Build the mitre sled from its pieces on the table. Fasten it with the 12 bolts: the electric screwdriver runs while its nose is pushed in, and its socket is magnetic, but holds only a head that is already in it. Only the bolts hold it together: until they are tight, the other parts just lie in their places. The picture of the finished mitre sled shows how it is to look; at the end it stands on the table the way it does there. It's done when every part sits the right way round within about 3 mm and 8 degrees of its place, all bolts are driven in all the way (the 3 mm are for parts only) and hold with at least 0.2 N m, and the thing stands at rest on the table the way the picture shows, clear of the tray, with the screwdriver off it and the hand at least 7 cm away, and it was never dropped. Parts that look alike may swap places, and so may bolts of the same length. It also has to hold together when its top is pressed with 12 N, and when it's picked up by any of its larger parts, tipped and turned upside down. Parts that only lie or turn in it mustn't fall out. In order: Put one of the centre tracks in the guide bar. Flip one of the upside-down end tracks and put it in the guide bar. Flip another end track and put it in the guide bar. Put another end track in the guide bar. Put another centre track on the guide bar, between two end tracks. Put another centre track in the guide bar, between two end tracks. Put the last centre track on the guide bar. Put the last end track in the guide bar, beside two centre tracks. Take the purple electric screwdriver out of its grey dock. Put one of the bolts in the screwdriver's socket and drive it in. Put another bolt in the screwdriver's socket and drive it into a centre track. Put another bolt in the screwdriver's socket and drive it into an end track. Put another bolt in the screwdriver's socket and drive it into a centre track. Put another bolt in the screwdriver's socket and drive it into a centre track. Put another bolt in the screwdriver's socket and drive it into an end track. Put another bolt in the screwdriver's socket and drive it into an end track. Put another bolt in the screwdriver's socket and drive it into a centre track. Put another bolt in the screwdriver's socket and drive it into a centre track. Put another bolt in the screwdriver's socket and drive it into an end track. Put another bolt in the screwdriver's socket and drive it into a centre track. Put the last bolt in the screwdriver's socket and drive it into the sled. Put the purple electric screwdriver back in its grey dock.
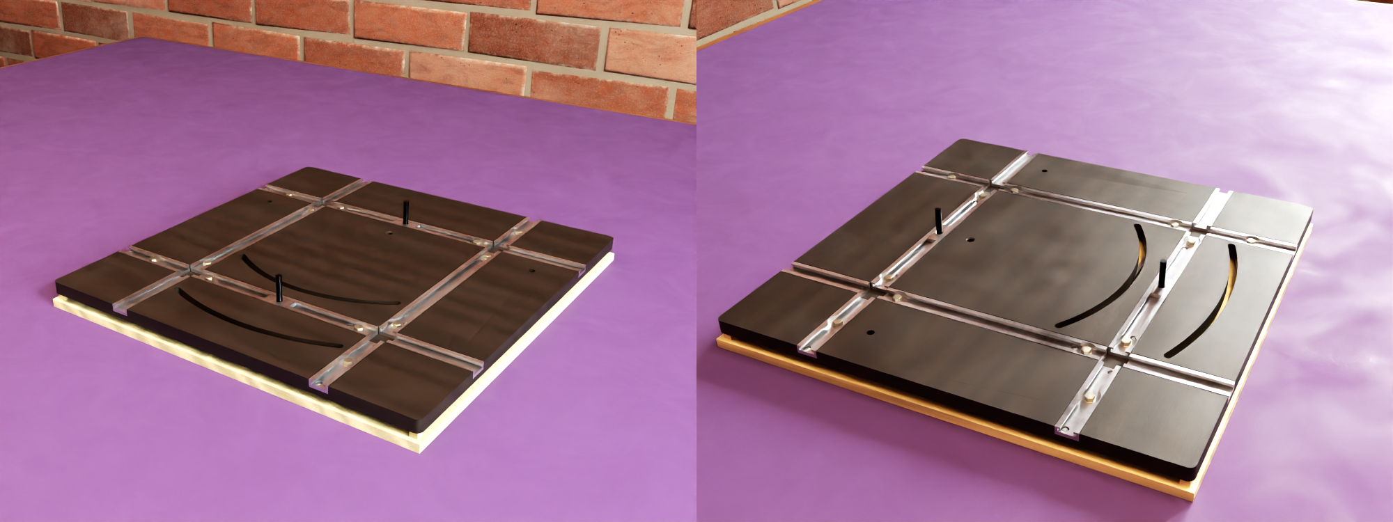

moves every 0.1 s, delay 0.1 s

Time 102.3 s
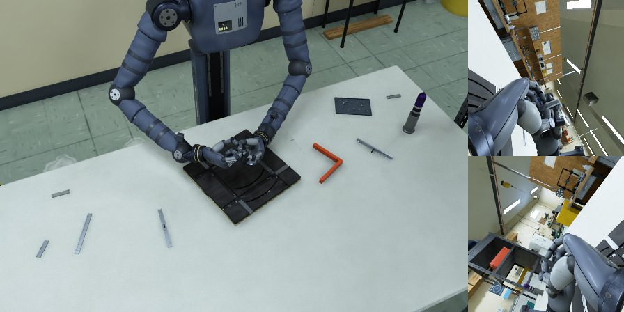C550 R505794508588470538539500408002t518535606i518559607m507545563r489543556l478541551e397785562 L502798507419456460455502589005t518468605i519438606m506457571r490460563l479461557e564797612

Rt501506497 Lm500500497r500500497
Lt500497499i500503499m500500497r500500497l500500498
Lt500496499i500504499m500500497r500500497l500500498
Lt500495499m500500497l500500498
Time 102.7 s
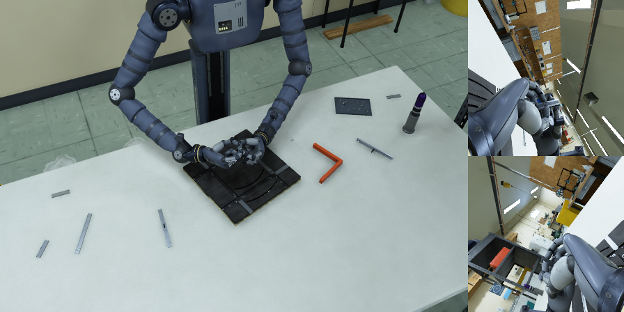C550 R505794508587470538539499408001t518536606i518559607m507545563r489543556l478541551e397785562 L503798507419456460455502589002t518466605i518440606m506457567r491460560l479461554e564797612

Lm500500497r500499498l500499498
Rt501503498i501497498 Lt501495498i501504499
Rt500502499i500497499m500500502r500500501l500500501 Lm500499498
Rm500499503r500500502l500499502 Lt501495498r499499499l500499499
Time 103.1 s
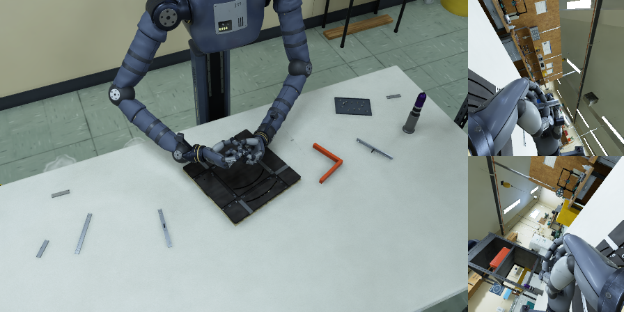C550 R505794508588470538539500408001t518536606i518559607m507545563r490543556l478541551e397785562 L503798507419456460455502589002t518465605i518440607m506457564r491460557l479460552e564797612

Rm500499503r500499503 Lm500499499
Rl501499502 Lm500499499r499499499l500499499
Rm500500501 Lr500498499
Rm500500501 Lt500497499i500503499r500499500
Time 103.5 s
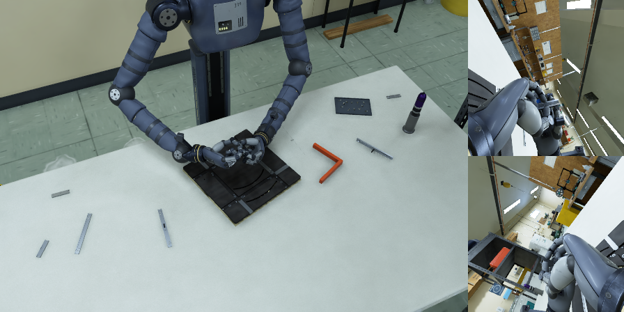C550 R505794508588470538539500408000t518536606i518559607m507544566r490542559l479540554e397785562 L503798507419456460455502589002t518465606i519441607m506455562r490458556l478459551e564797612

Lt500499500i500501500m500501500r500501500
Lt500501500i500499500m500501501
Lt500503501i500497500
Lt500504501i500496500
Ri501497498 Lt500504501
Ri501496498 Lt500503500i500498500r500500501l500501501
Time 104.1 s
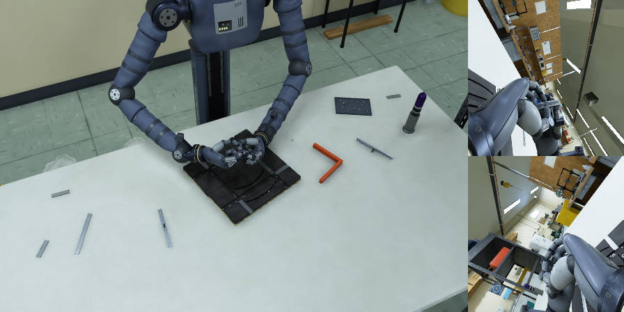C550 R505794509588470538540500408000t518536606i518559608m507544566r490542559l479540554e397785562 L503798507419456460455502589007t517469607i519437607m506456563r490459556l478459551e564797612

Lt500501499
Rt500503499 Lm500500502r500500502
Li499499500m500500504l500500502
Lt500501500m500500506r500502503l501502503
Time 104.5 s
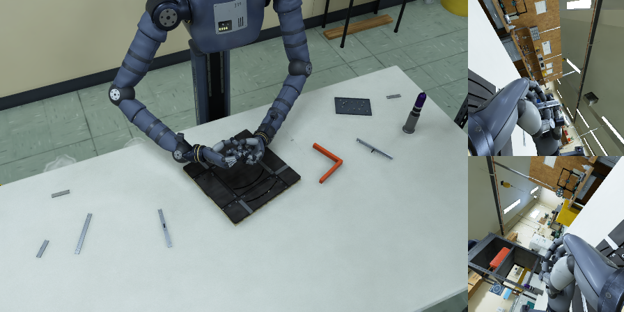C550 R505794509587470538540500408000t518536606i519558607m507544567r490542559l479540554e397785562 L503798507419456460455502589009t518471606i519436607m506456564r490459558l478460552e564797612

L501500501m500501505
L501501501m500500502r500500502l501501502
L502501501m500500502r500500502
Lm500500501l500500501
